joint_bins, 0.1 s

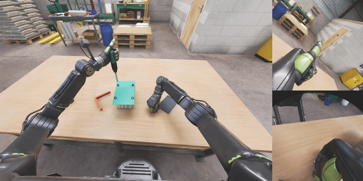R joints 58 11 -57 42 83 -108 -94, 456 -124 766, -27 -21 -94, -62 78 0, 0, tips 18 39 106, 19 51 108, 7 44 65, -10 42 58, -21 41 53. L joints 47 35 -33 100 51 -32 91, 623 93 1123, 30 -95 -7, -95 -30 -1, 0, tips 65 -96 79, 23 -33 66, 5 -32 69, -11 -30 69, -29 -45 78. Torso joints 399. Base. Head 2 47. Camera 104 4 1368, 68 2 -73, 3 -100 0

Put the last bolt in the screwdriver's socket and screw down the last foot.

129 129 129 131 129 127 130 0 128 128 128 128 128 128 128 128 128 128 128 128 128 128 128 128 128 128 128 128 128 128 0 128 128 128 128 128 128 128 128 128 128 128 128 128 128 128 128 128 128 128 128 128
